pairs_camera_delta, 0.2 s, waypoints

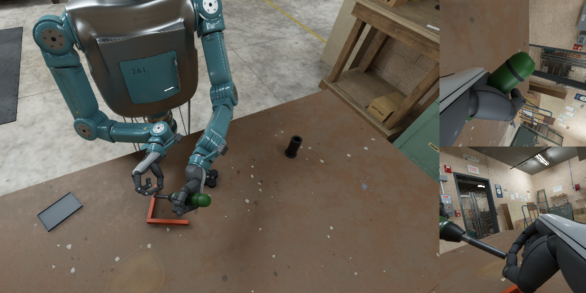R -198 148 690, 35 92 -17, -73 16 -66, 0, tips 17 40 105, 19 52 108, 7 44 67. L -121 143 539, -62 25 -75, -13 -97 -21, 0, tips 35 -64 102, 20 -38 67, 6 -38 66. Base. Camera 744, 3 -61 -79

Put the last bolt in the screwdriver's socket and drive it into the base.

R: position x=+1 y=+0 z=-1 rotation rx=-7.1 ry=+0.5 rz=+5.7 grip=+1 thumb thumb_x=+0 thumb_y=+2 thumb_z=+0 index index_x=+1 index_y=-4 index_z=-3 middle middle_x=+0 middle_y=-1 middle_z=-1 | L: position x=+0 y=+0 z=+0 rotation rx=+0.7 ry=-0.1 rz=+0.2 thumb thumb_x=-1 thumb_y=-1 thumb_z=-1 index index_x=+1 index_y=-8 index_z=-8 middle middle_x=+0 middle_y=-10 middle_z=-7 | base forward=+0 left=+0 turn_left=+0.0
